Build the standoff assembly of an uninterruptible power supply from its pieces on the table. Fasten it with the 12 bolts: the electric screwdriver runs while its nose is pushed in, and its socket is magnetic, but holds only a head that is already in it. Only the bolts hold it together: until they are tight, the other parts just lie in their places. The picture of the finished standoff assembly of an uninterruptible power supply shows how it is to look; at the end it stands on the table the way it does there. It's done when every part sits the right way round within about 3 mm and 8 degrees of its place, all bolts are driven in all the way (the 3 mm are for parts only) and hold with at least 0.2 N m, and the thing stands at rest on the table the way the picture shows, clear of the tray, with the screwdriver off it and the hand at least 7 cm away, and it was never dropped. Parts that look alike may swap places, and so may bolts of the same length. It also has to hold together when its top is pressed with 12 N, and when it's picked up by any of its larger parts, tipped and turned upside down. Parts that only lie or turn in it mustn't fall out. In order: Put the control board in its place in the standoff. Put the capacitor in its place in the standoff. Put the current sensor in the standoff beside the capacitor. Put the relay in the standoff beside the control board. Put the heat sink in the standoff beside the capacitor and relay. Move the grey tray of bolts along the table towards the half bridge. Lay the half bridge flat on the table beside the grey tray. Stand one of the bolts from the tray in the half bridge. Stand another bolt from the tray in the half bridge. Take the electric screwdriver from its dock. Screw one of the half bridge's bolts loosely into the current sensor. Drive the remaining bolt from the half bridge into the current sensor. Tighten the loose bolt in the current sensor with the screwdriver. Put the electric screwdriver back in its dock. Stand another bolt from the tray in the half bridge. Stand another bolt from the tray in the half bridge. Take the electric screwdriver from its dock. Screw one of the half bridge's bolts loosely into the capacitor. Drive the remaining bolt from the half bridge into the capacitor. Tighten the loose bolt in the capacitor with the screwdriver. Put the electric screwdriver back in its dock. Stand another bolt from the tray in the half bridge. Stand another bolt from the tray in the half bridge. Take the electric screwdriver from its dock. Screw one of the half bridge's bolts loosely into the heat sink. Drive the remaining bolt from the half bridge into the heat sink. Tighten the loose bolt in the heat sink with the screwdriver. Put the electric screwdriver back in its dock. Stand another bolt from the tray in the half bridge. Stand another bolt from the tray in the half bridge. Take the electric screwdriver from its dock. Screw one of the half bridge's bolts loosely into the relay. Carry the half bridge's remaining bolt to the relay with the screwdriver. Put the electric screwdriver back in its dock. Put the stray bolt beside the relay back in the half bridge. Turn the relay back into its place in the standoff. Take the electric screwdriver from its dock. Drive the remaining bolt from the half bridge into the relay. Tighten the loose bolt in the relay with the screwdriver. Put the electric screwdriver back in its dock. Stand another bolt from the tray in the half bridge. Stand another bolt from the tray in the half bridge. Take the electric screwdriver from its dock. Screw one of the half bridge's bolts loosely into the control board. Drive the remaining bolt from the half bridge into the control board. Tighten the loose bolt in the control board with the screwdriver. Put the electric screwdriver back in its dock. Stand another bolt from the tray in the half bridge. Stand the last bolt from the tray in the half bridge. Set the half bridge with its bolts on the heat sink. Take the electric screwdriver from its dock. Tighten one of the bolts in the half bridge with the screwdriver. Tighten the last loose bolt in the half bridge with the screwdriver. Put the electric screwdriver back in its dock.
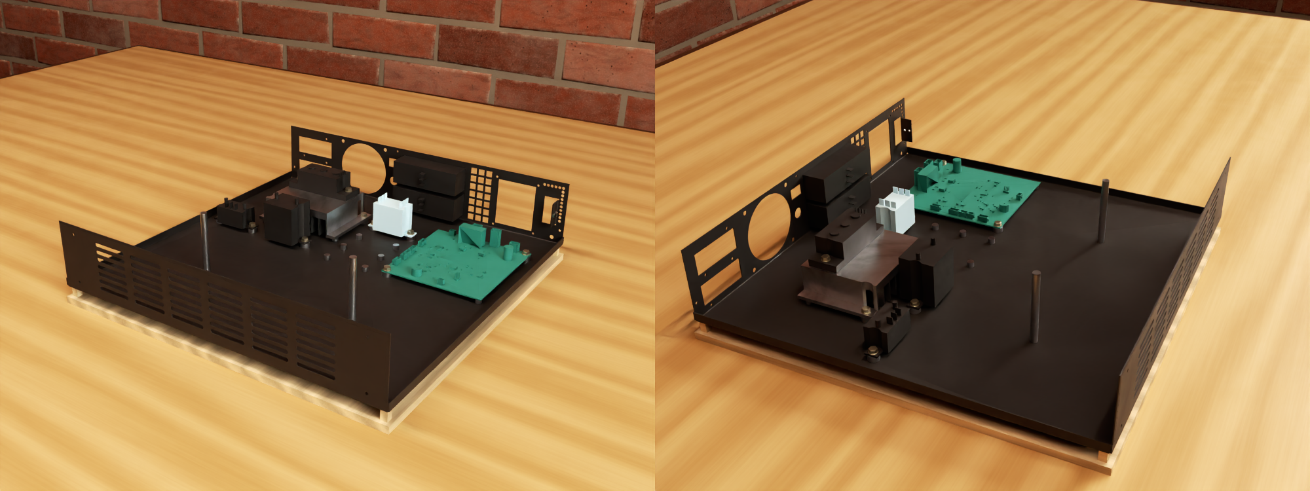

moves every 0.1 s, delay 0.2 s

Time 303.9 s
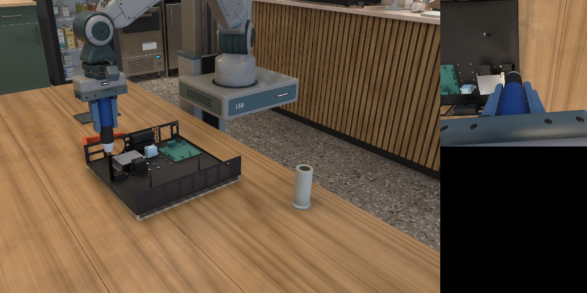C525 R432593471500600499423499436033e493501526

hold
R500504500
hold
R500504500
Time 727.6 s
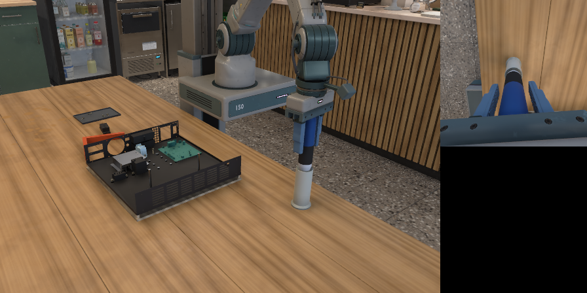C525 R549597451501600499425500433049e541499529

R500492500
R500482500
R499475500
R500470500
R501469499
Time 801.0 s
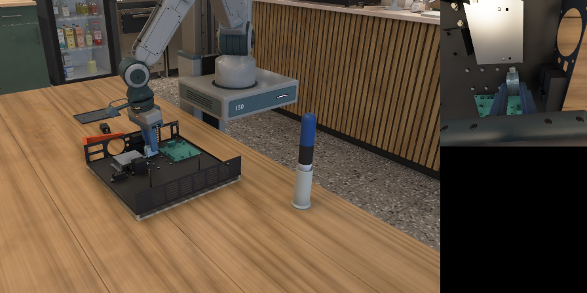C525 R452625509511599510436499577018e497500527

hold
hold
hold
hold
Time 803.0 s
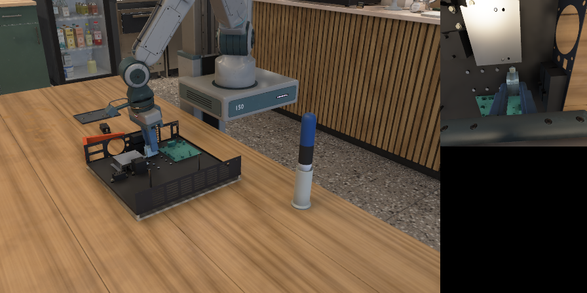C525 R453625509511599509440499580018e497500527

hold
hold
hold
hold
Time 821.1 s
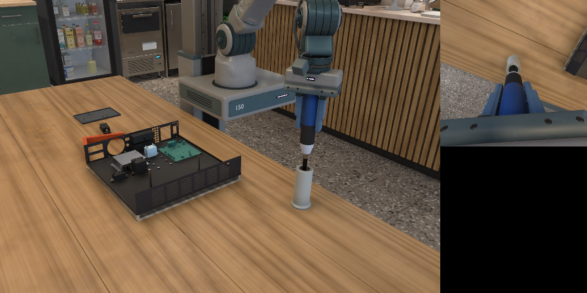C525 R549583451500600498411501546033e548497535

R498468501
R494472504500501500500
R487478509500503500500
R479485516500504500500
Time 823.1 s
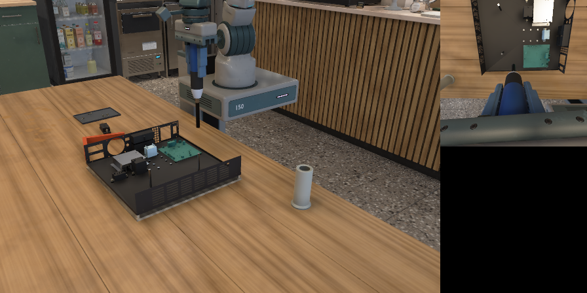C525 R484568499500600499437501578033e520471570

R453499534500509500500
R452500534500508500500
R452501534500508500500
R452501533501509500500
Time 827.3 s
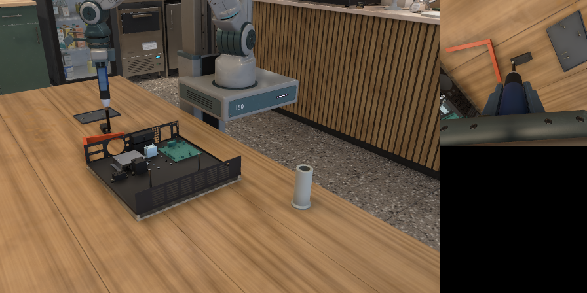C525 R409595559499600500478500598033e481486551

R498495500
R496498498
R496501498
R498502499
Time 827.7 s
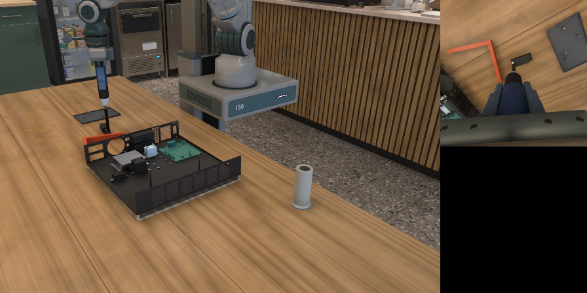C525 R408594559499600500478500598033e481486552

R499501499
R498500499
hold
hold
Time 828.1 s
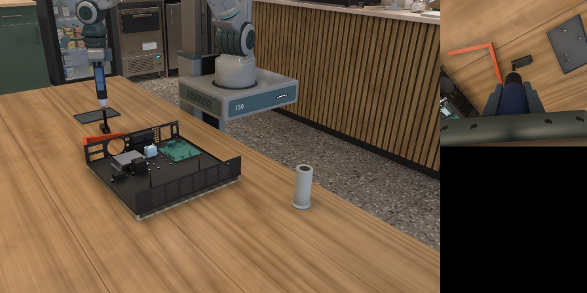C525 R407595558499600500478500598033e480487551

hold
hold
hold
hold
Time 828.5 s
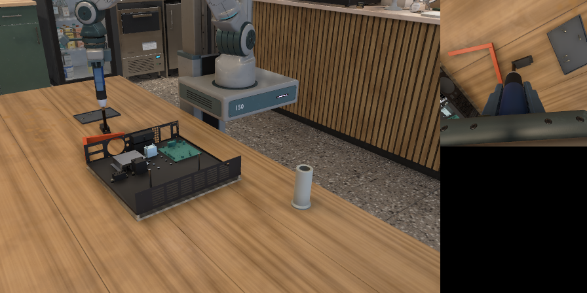C525 R406595558500600500478500598033e479487551

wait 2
R500499500
R501497500500499501500
R501497501500493501500
R502497501500485500500
R501500501500486499500
R500501500
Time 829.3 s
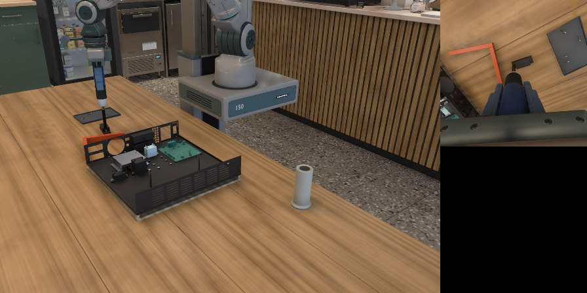C525 R406595558499600500477500597033e480486551

R500501499
R499500499
R499500499
hold
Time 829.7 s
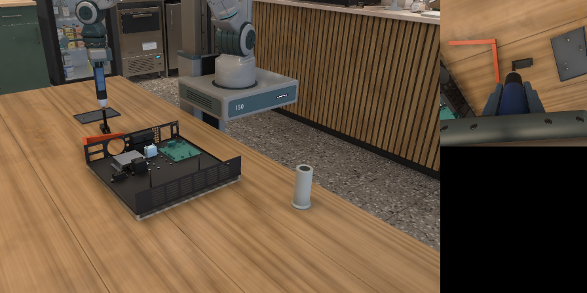C525 R406595558499600500463500593033e479486553

hold
hold
R500500500
hold
hold
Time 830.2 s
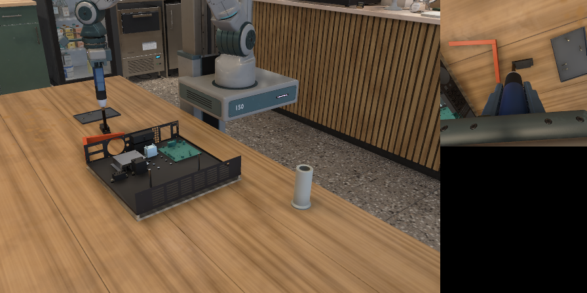C525 R406595557499600500463500593033e479486552

hold
R500499500500499500500
R501497500500498500500
R501497501500492500500
R502497501500485501500
R501499501500486501500
R501500500
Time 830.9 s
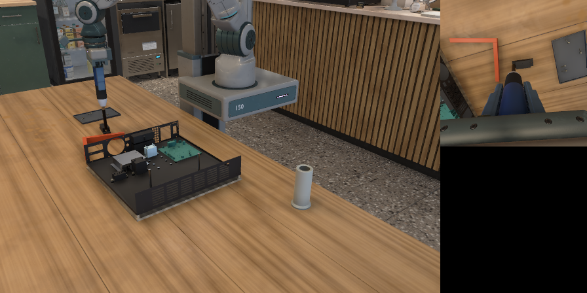C525 R406595558499600500456500590033e479486553

R500501500
R499501499
R498500499
hold
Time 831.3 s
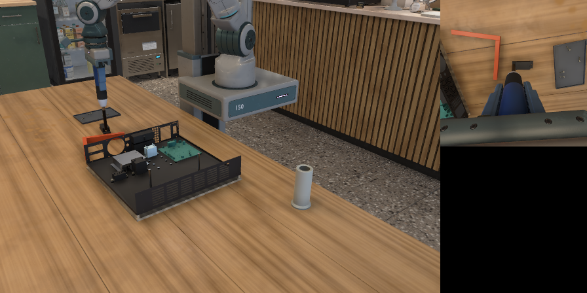C525 R406595558499600500448499585033e479485554

hold
hold
hold
hold
hold
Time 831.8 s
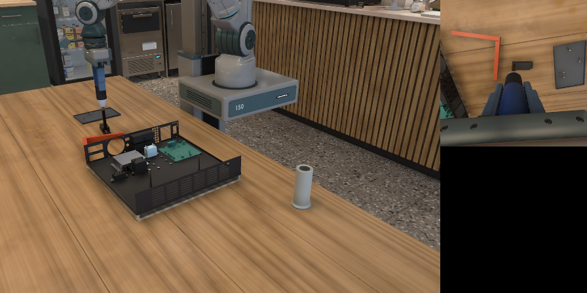C525 R406595557499600500448499585033e479486554

hold
R501498500500499500500
R501497501500498500500
R502497501499493500500
R501498501499486500500
R501500500500486500500
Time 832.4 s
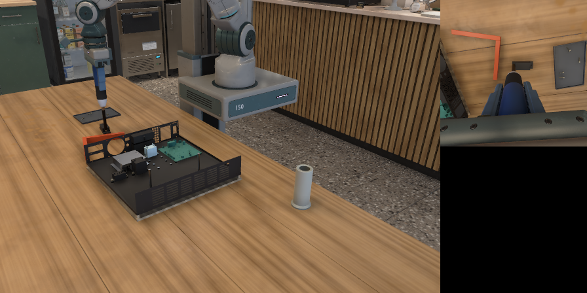C525 R406595557499600500447499585033e479485554

R500501500
R500501499
R499500499
hold
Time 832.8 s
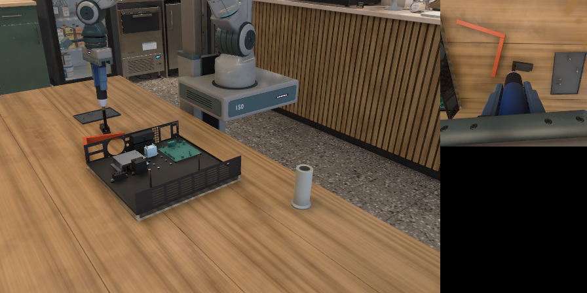C525 R406595558499600500434500576033e479484556

R499499499
hold
hold
R500499500
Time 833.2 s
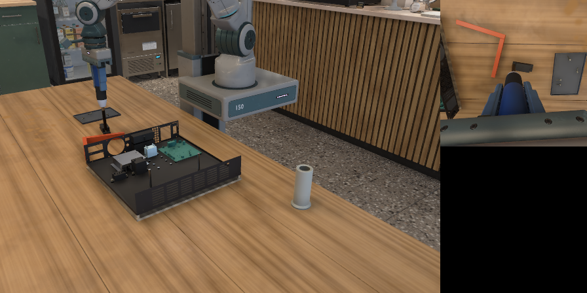C525 R406595557499600500435500576033e478485556

hold
hold
hold
hold
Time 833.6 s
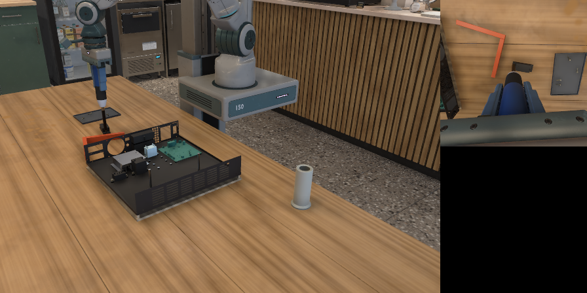C525 R406595557499600500435500576033e478485556

R500500500
hold
hold
hold
hold
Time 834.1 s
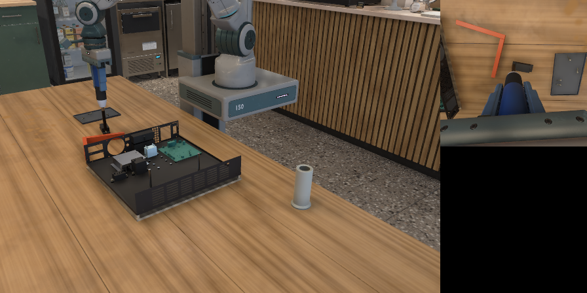C525 R406595557499600500435500576033e478485556

R500499500
hold
hold
hold
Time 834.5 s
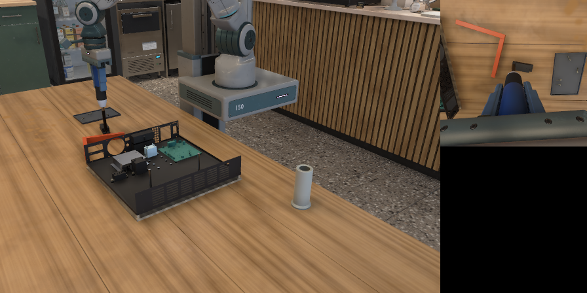C525 R406595557499600500435500576033e478485556

hold
R500498500
R500496501
R500491501
R501486501
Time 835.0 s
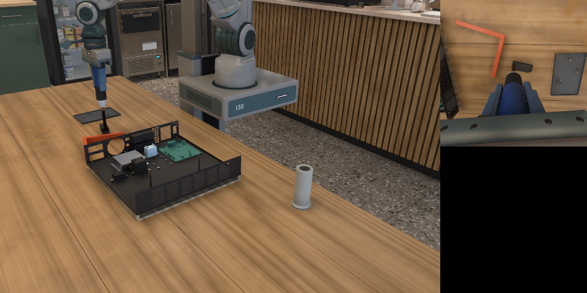C525 R406595557499600500435500576033e478485556

R505478496500495500500
R512469488500489500500
R520465480500482500500
R527466475500477500500
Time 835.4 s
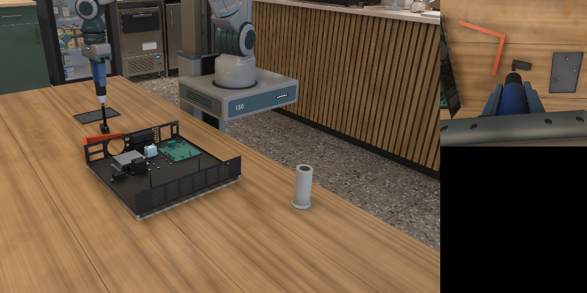C525 R407590557499600500433500574033e481483558

R531473471500474500500
R533480469500472500500
R533489468500471500500
R534495468500470499500
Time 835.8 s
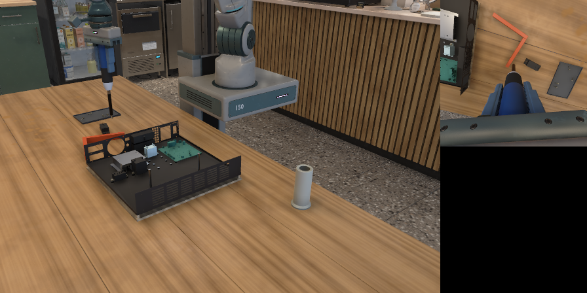C525 R415578549499600500417499555033e492476564

R534498467500469499500
R534499467500469500500
R535499467500470500500
R536499468499470500500
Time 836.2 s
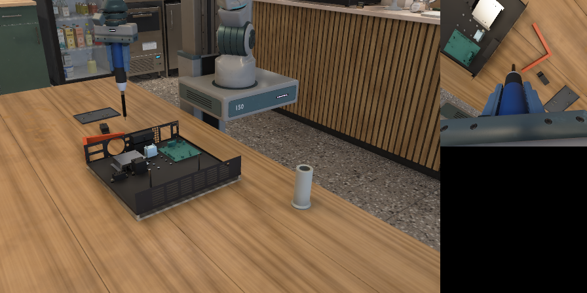C525 R428575536499600500401500517033e499473569

R536499469499470499500
R536499469500470500500
R531502472500474500500
R525507477500479500500
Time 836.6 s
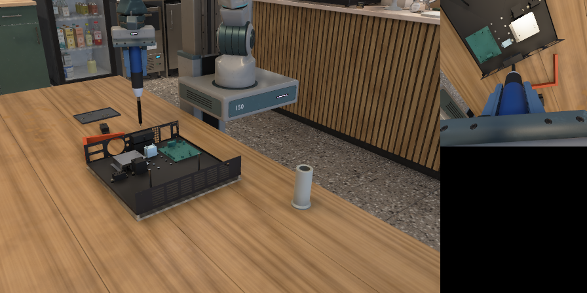C525 R445575520500600499405499468033e503472570

R516513486500487499500
R508517493500494500500
R502516498
R500511499
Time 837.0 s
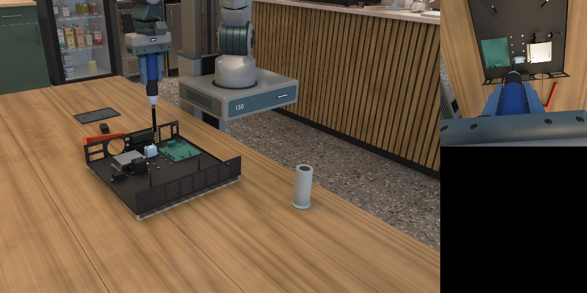C525 R455578510500600499419499441033e505472567

R500506500
R500502500
hold
R500499500
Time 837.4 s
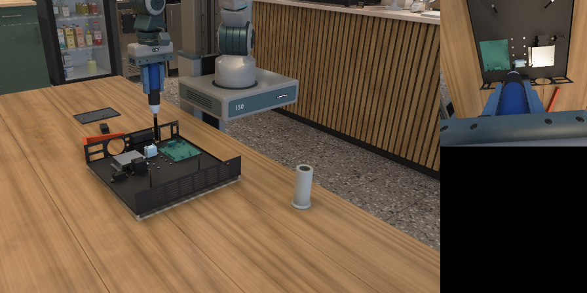C525 R456583510500600499420499440033e504473564

hold
hold
hold
hold
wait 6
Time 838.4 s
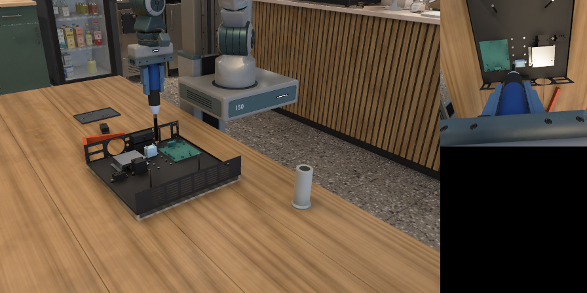C525 R456583510500600499420499440033e504474564

hold
hold
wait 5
R500500500
R500504501
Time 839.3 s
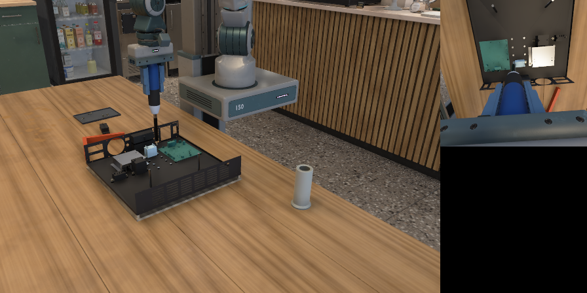C525 R456583510500600499420499440033e504474564

R500509501
R499511501
R499511500
R499509501
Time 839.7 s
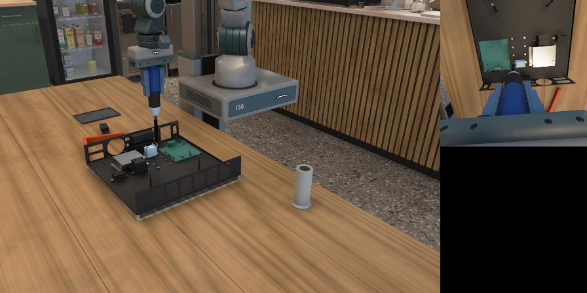C525 R456585510500600499420499440033e504474563

R499506500
R500503500
R500502500
hold
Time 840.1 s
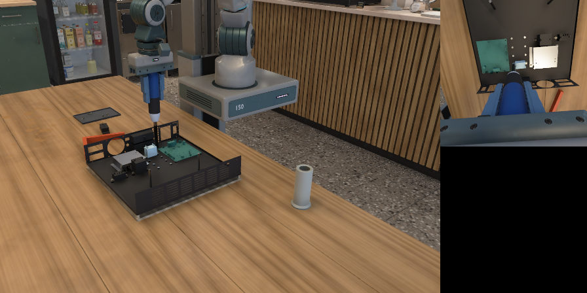C525 R455590510500600499420499440033e503475560

R500500500
hold
hold
hold
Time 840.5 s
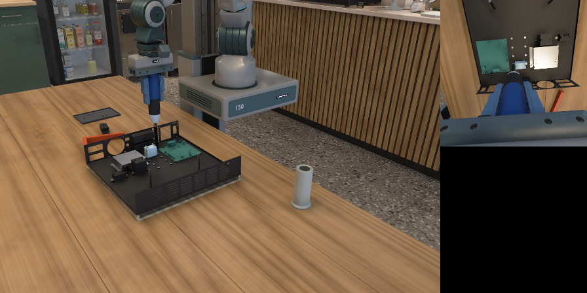C525 R455590510500600499420499440033e503475560

hold
hold
hold
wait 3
R500498500
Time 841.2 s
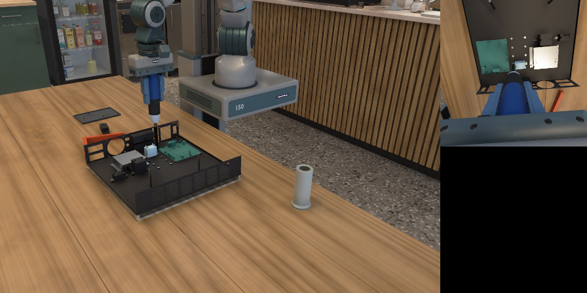C525 R455590510500600499420499440033e503475560

R500497500
R500496501
hold
R499498500
R499500500
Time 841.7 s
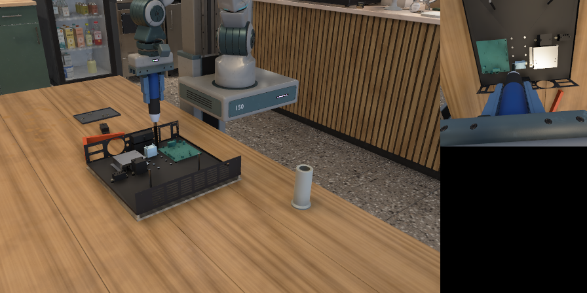C525 R455590510500600499420499440033e503475560

R499501500
R500502500
hold
hold
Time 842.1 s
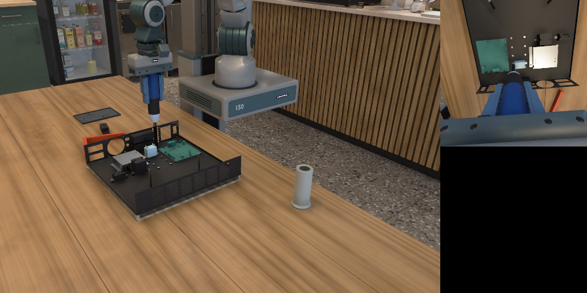C525 R455590510500600499420499440033e503475560

R500500500
hold
hold
hold
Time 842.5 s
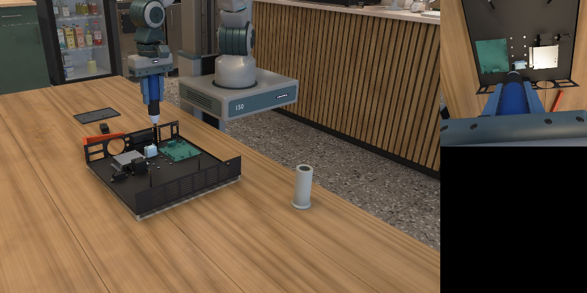C525 R455591510500600499420499440033e502475559

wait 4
R501499500
R501501500
R501502500
R501502500
